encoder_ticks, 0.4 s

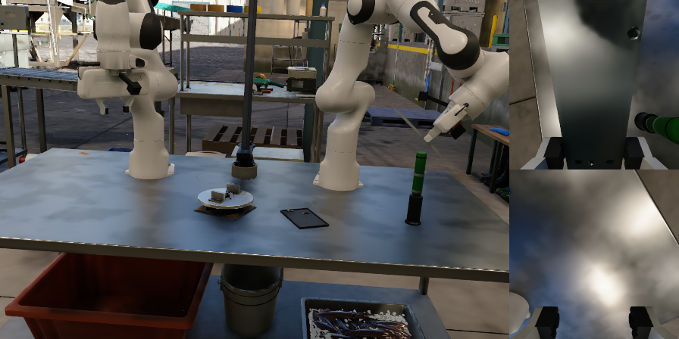R joints 59 -14 -51 129 -13 61 -35, 551 -313 1089, 0 0 -100, 76 -65 0, 54. L joints -43 5 8 120 31 84 26, 497 545 1046, -3 -66 -75, -96 24 -17, 43. Camera 1883 149 1309, -96 -6 -27, -7 100 4
2716,1885,1471,3516,1903,2737,1652,54,1559,2109,2137,3415,2399,3002,2343,43

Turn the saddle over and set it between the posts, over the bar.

2716,1885,1471,3516,1903,2738,1652,54,1614,2109,2176,3450,2517,3000,2474,33
